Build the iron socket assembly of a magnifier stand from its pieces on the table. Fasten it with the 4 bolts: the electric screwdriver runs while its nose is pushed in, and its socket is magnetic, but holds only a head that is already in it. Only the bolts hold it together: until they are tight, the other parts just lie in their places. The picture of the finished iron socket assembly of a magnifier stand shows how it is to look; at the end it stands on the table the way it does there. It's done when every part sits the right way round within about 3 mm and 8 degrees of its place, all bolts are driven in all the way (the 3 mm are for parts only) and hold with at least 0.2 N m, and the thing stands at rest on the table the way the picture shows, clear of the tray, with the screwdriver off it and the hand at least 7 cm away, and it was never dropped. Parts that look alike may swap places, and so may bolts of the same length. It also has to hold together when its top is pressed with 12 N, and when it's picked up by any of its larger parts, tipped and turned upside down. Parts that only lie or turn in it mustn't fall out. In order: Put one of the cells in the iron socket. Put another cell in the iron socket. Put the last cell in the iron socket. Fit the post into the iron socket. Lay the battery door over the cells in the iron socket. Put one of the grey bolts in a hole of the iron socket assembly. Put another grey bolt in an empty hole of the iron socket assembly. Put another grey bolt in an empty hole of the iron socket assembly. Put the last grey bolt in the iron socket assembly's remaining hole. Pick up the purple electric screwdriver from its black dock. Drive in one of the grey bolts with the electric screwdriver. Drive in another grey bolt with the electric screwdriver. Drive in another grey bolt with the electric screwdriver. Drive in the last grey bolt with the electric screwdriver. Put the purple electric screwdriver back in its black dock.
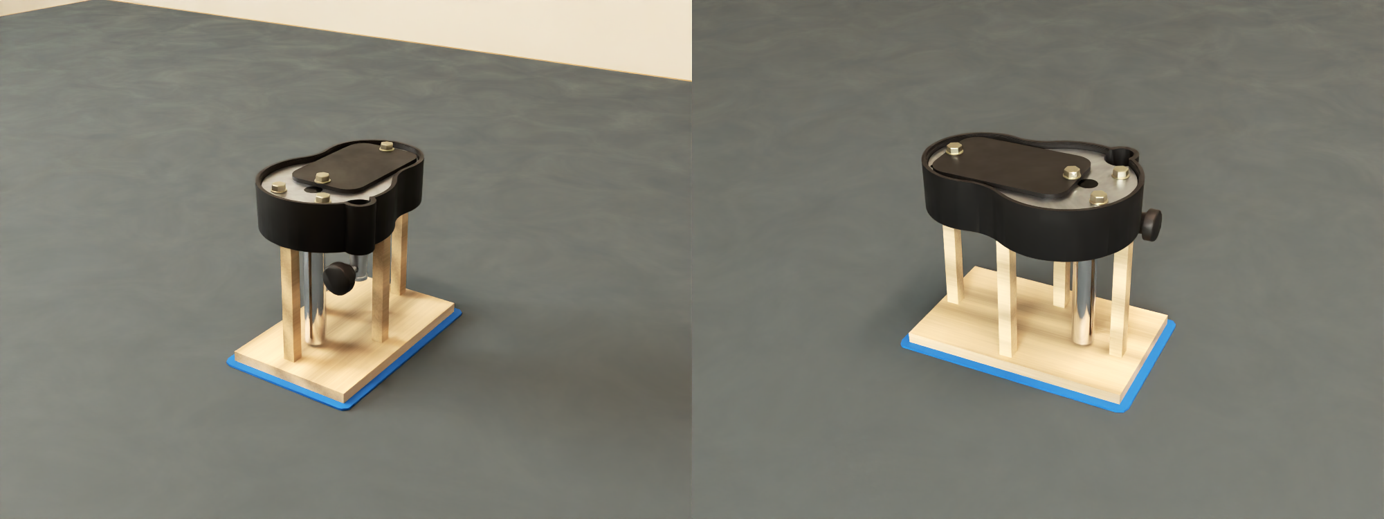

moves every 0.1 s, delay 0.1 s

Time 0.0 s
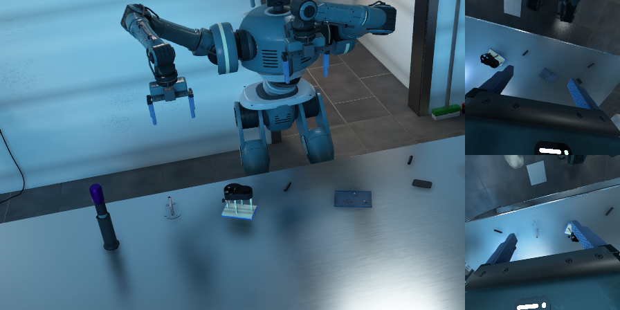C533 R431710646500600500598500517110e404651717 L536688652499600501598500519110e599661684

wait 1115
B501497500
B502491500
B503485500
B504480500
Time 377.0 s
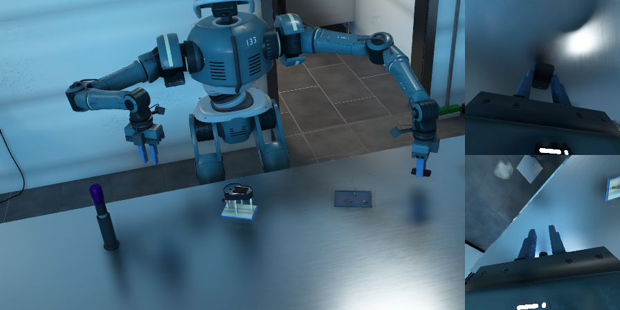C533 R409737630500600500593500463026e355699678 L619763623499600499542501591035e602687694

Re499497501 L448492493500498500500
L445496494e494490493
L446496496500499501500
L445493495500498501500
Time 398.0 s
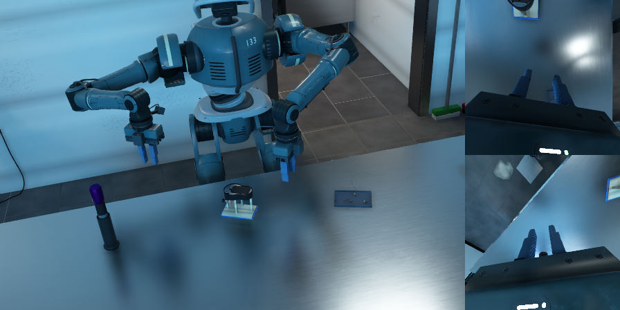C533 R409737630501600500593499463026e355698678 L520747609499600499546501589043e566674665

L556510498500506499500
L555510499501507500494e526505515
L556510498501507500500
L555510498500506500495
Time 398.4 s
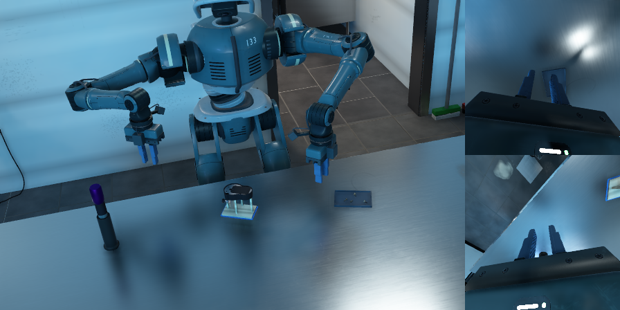C533 R409737630501600500593499463026e355698678 L545751609499600500554501584031e579677672

L552513499500506500500
L548516499500506499500
L536520499500505499500
L523524500
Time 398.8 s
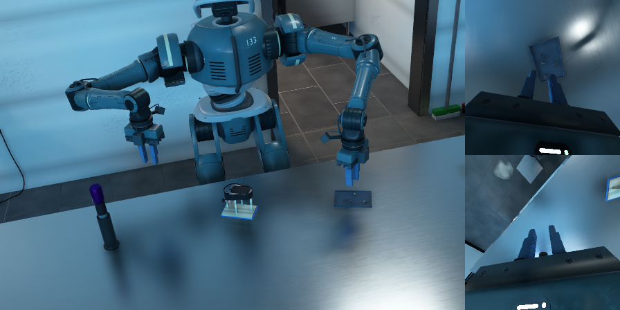C533 R409737630501600500593500463026e355698678 L567758608499600500562500579026e587682677

L513526500500501500500
L507526500499501500503
L502521500
L500514500500500500495
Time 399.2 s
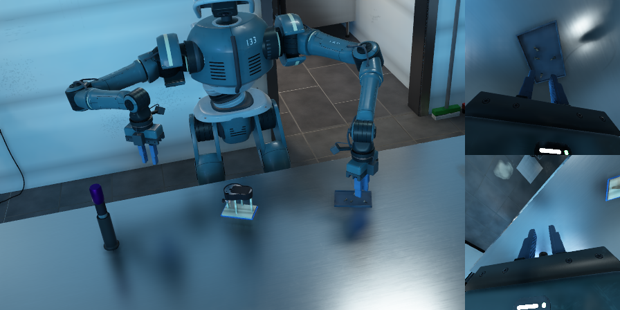C533 R409737630500600500593500463026e355698678 L572769608499600500564501577029e588688678

L500507500
hold
hold
hold
hold
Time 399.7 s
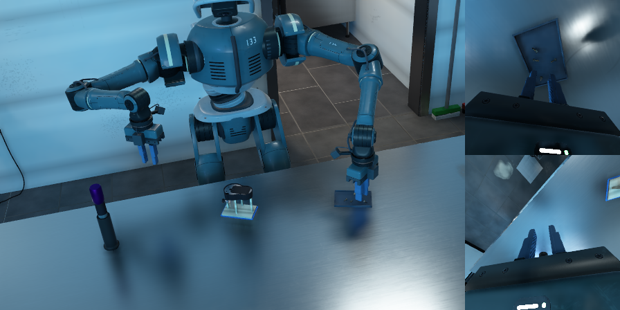C533 R409737630501600500593500463026e355698678 L572772608499600500564501577024e588690677

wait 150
L500502500500500500489
L500505500
L501508499500500499489
L502508499
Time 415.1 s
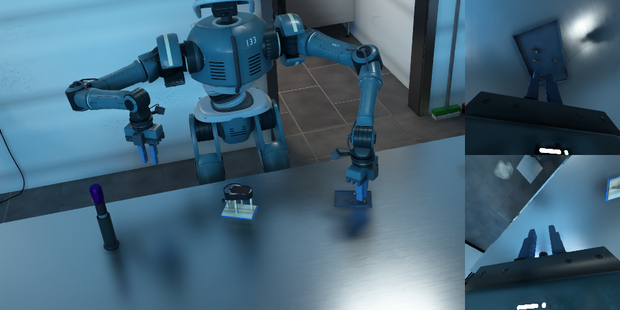C533 R409737630501600500593500463026e355698678 L572773608499600500564501577009e588691677

L502507500
L501507501
L500505500
L500502500
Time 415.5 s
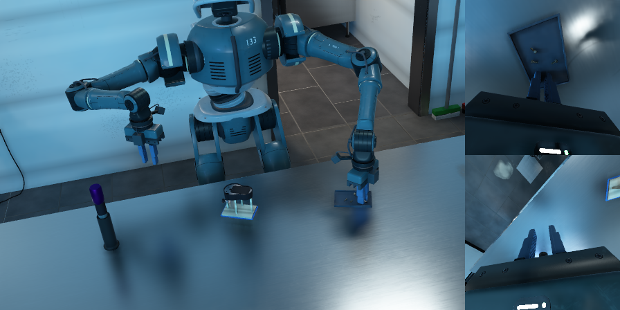C533 R409737630501600500593500463026e355698678 L572776608499600500563500577009e587693676

hold
hold
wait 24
L500502500500500500491
hold
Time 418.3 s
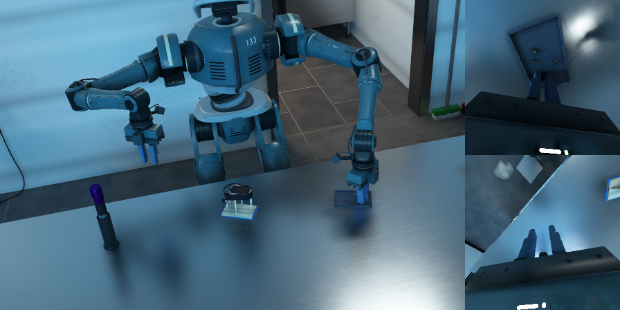C533 R409737630501600500593500463026e355698678 L573776608499600500564500577009e587693676

hold
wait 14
L500499500
L500495500e500493500
L500484500
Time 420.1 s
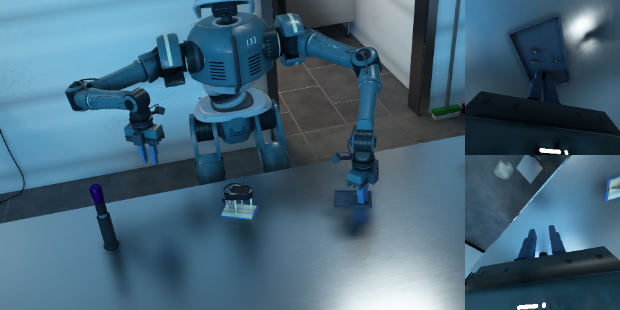C533 R409737630500600500593500463026e355698678 L572776608499600500564500577006e587693676

L499473501
L497466501499499501500
L493462501498496503500
L480468503494489508500
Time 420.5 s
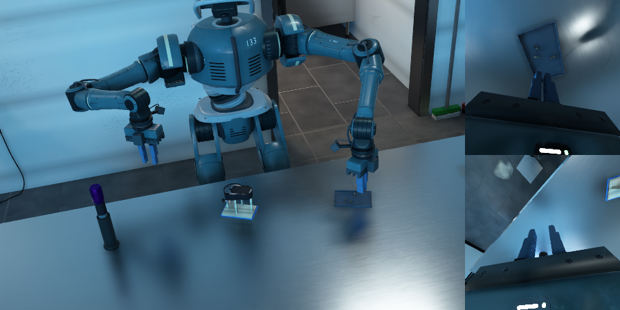C533 R409737630501600500593500463026e355699678 L571763608498600499562502578006e589686678

L463481507490481513500
L451489510488477518500
L445490511488475521500e517497521
L445489511490475523500
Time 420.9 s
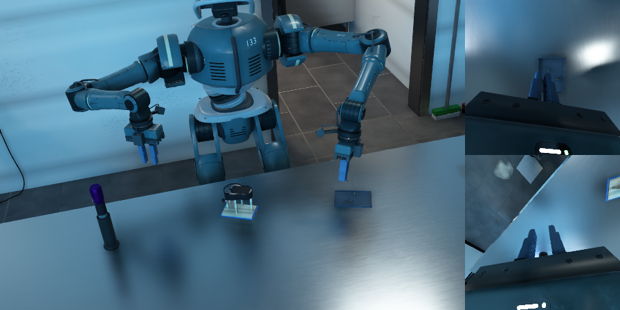C533 R409737630501600500593500463026e355699678 L555755612481596481535525590006e596682686

L445489511491476525500
L446489511492477526500
L447488512494478527500
L449489513496481528500
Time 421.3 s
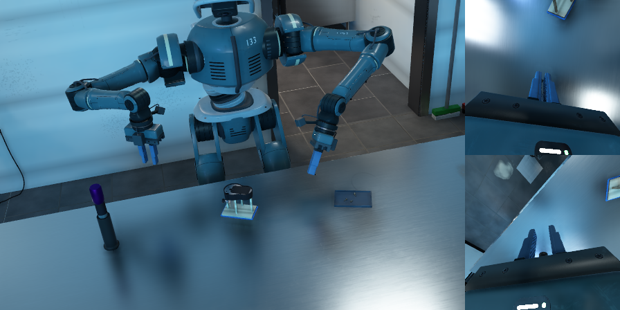C533 R409737630501600500593500463026e355698678 L532750617460581457489542590006e600683693

L452490513497484528500e505533506
Re500499500 L453489512498485528500e503551507
L454489511499485529500
L454488510499486529500
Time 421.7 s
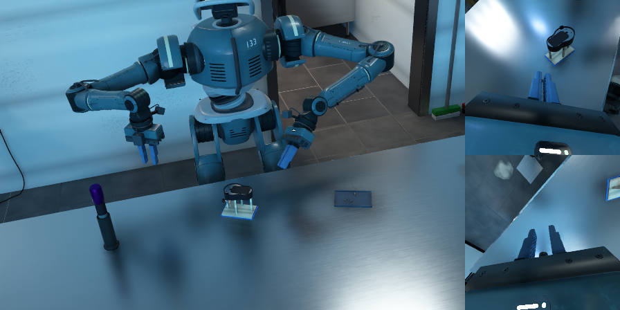C533 R409736630501600500593499463026e355699678 L511745622443558442452533581006e602696695

L455491510500489529500
L458491508500491528500
L464497504500493522500e469566514
L471506498500495515500e464562517
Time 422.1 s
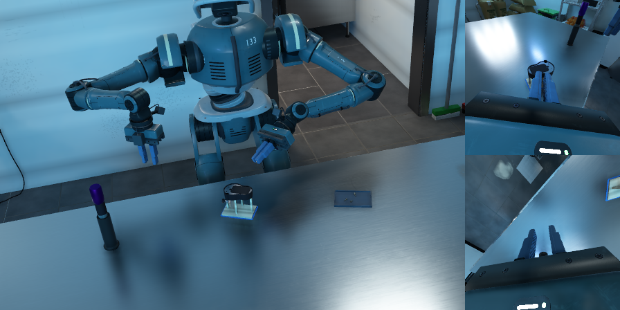C533 R409737630501600500593500463026e355698678 L492742627433532433431508572006e595723698

L479514493500497509500e467548515
L484517491500499505500e473532509
L488514491
L491511493
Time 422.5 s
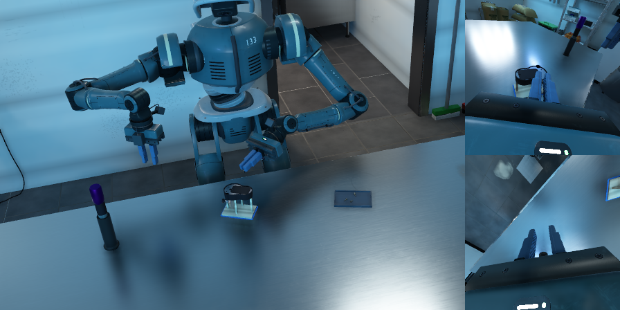C533 R409737630500600500593500463026e355698678 L483748624432524430428499570006e582744703

L495507497
hold
hold
L500500500
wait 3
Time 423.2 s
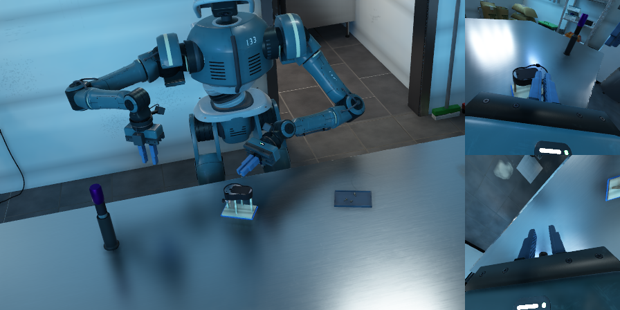C533 R409737630501600500593500463026e355698678 L481750622432524430428499570006e579746703

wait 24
L499500499
L497500496e493505500
L492501492
L485502486e478511493
L480501481e470513491
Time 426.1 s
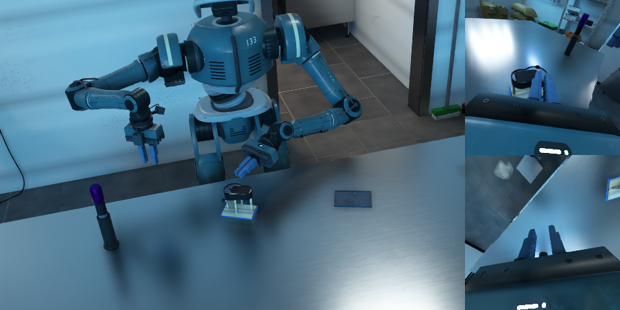C533 R409737630500600500593500463026e355698678 L479750620432524430428499570006e576747702

L479501480e467513491
L481501481e469511493
L486501486
L492501493e487504498
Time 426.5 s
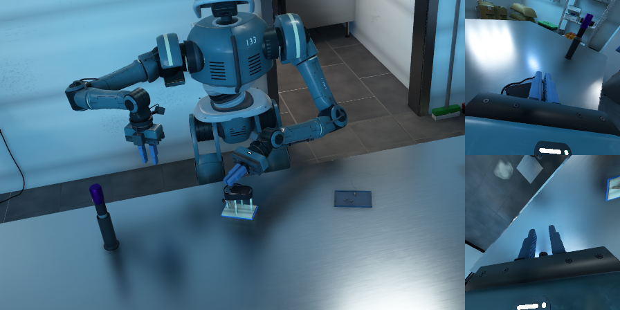C533 R409737630500600500593500463026e355698678 L470751611432524431428499570006e563752698

L497500497
hold
hold
hold
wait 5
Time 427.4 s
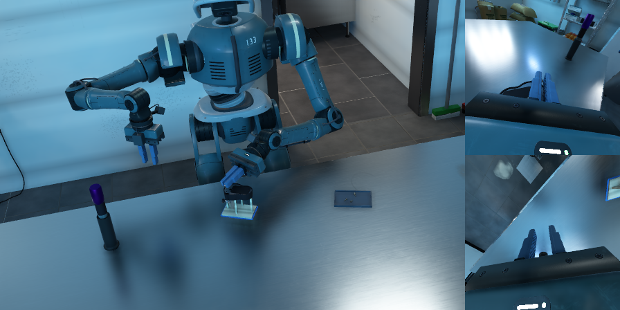C533 R409737630501600500593500463026e355698678 L469751610432524430428499570006e559753697

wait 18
L500501500
L501503500
L501505500
L500504500
hold
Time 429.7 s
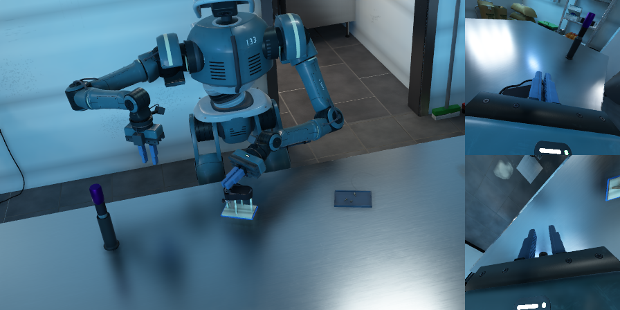C533 R409737630501600500593500463026e355698678 L469752610432524430428499570006e559754697

hold
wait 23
L501501499
L501502499
L501503500e496504505
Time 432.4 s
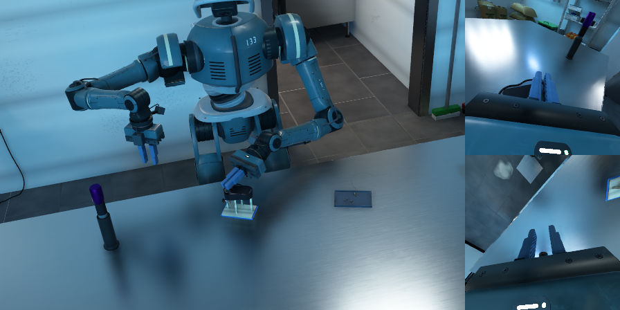C533 R409737630501600500593500463026e355698678 L469753610432524430428499570006e559754697

L500503501
L500502501500499501500
L500502500
L500503500501500500500
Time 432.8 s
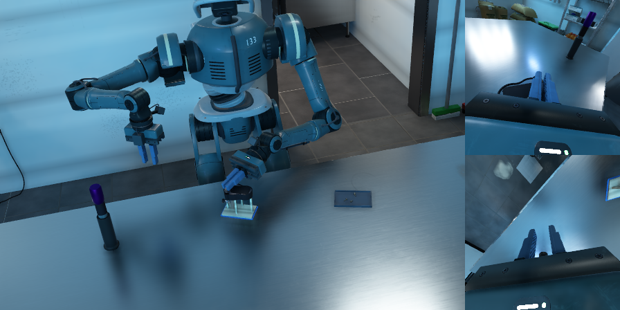C533 R409737630501600500593500463026e355698678 L469753610432523430428499569006e558755699

hold
hold
L500500500
hold
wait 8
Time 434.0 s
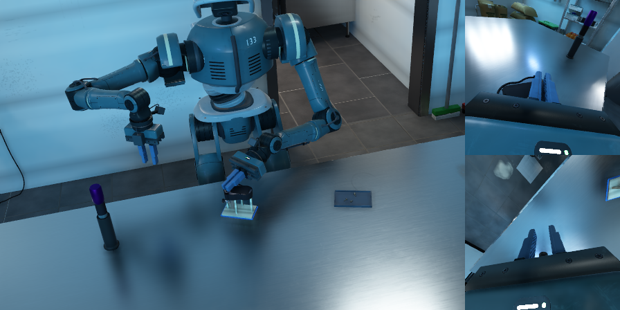C533 R409737630501600500593500463026e355698678 L469754610432524430428498569006e558755699

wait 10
L500500500500500500515
L500500500500500500504
hold
hold
hold
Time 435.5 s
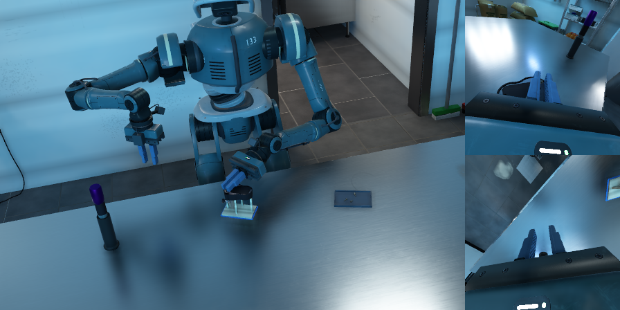C533 R409737630501600500593500463026e355698678 L469754610432524430428498569010e558755699

hold
hold
hold
hold
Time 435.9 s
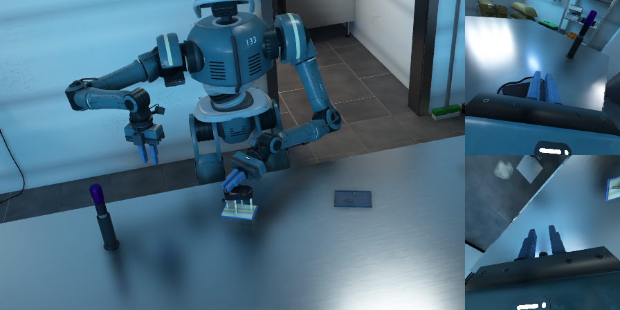C533 R409737630501600500593500463026e355698678 L469754610432524430428498569010e558755699

hold
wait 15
L500499500
L500495500
L501489501
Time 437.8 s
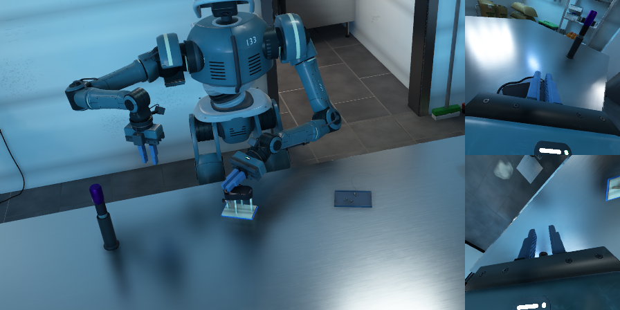C533 R409737630501600500593500463026e355698678 L469754610432524430428498569010e558755699

L503485504
L507480508
L513475512500500498500
L520474514499502494500
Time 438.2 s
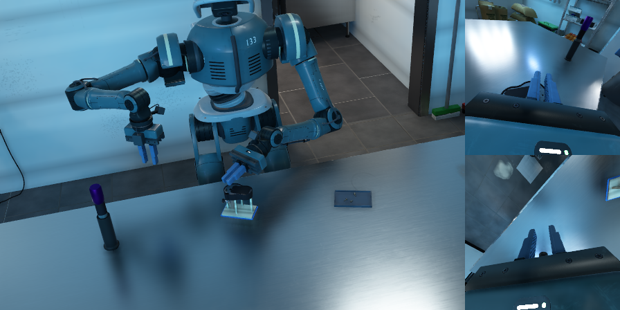C533 R409737630501600500593500463026e355698678 L471748612432524430428498569010e559755699

L531484510497506484500
L541496505496509473500
L549506503495514465500
L553511502495519463504
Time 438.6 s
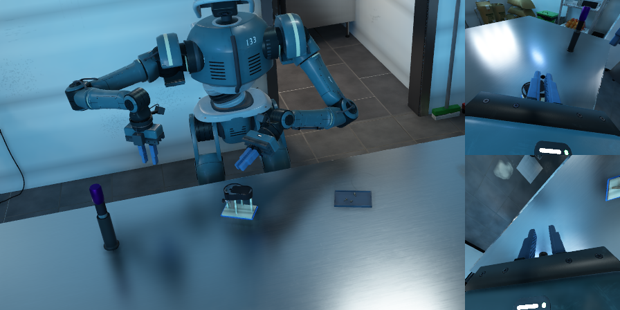C533 R409737630501600500593500463026e355698678 L484740616435537434435517574010e574744696

L555513500496522463500
L555514500498524463500
L555514500499527465500
L554513500501530468500
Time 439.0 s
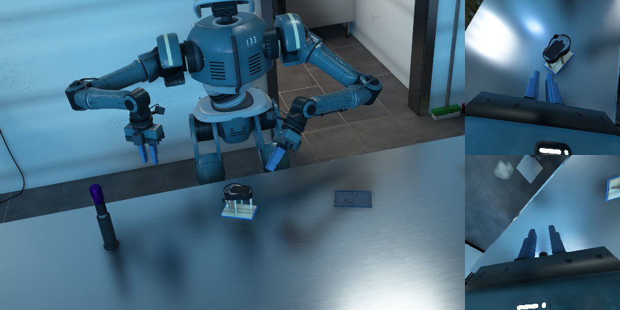C533 R409737630501600500593500463026e355698678 L507745617446567450480547586014e592722691

L555512501502532470500
L554510503504534472505
L555510503506535475500
L555510503508536478500
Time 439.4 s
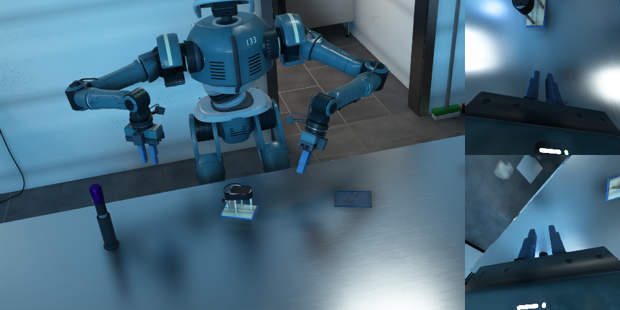C533 R409737630500600500593500463026e355698678 L530750617464590475542540582014e596710690

L556510504510537480500
L554510504512537482500
L549511502513535486500
L542514501512530489503
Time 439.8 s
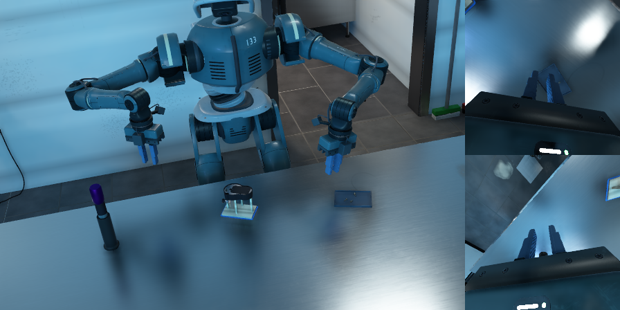C533 R409737630500600500593500463026e355698678 L553754619486599503587511548019e594704685

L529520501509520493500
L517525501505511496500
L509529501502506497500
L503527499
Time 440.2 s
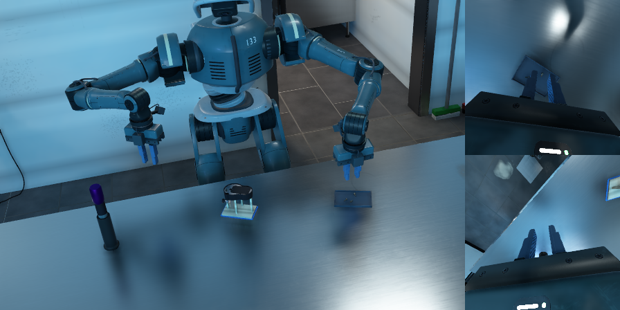C533 R409737630500600500593500463026e355698678 L566762620499598520598497519022e590704681

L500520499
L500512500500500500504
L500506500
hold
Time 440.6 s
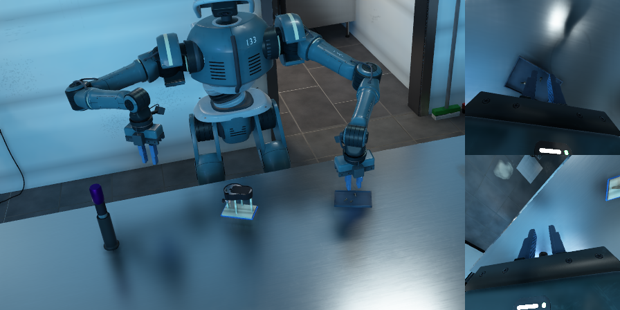C533 R409737630501600500593500463026e355698678 L567771620501598521599495516022e588708681

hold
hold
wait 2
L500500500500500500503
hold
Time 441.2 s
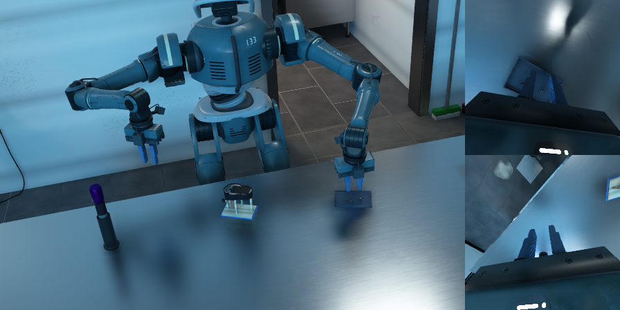C533 R409737630501600500593500463026e355698678 L567771619501598520599496516026e588708680

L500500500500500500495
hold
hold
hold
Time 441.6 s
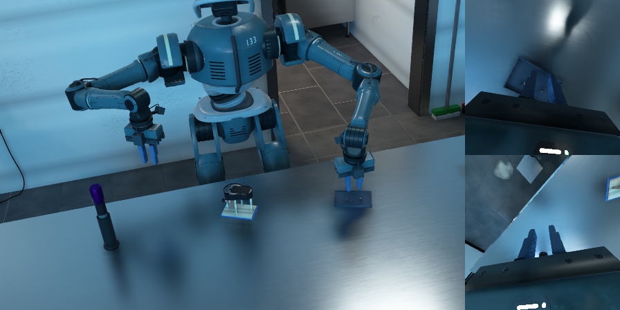C533 R409737630501600500593500463026e355698678 L567771619501598520599496516023e588708680

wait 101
L502500497498502501500
L505499493495505501500
L508499487490509502500
L510499483486513503500
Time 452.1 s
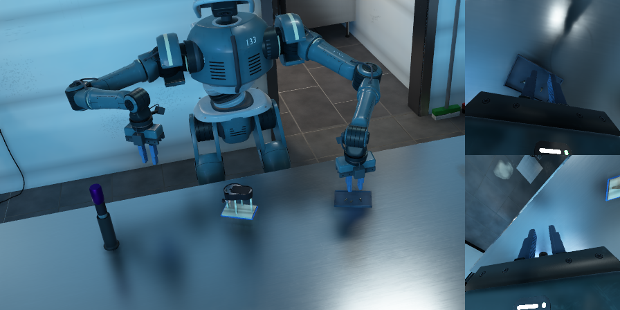C533 R409737630501600500593500463026e355698678 L568771618501599517599497513023e589708681

L508501486489511502500
L505503492494506501500
L502504497
L501502499
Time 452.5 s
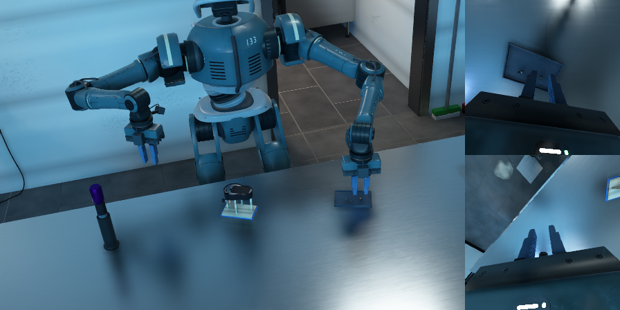C533 R409737630501600500593500463026e355698678 L571771613499600502600501499023e592708684

hold
hold
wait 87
L500500500500500500496
L500501500500498500500
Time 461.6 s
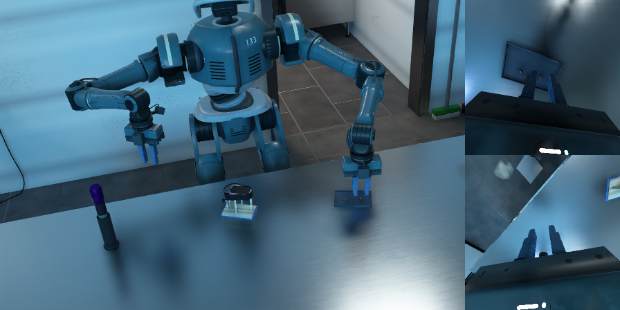C533 R409737630501600500593500463026e355698678 L572772613499600502600501498023e592708684

L499503500500495500491
L498505500499491500500
L498506500499490500500
L498506500500493500500
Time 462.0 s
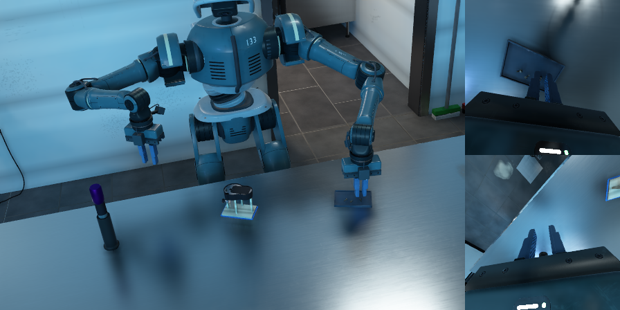C533 R409737630501600500593500463026e355698678 L571773612499600501600501506011e592708684

L498506499500497500500
L499506499500499500500
L500505500500500500503
hold
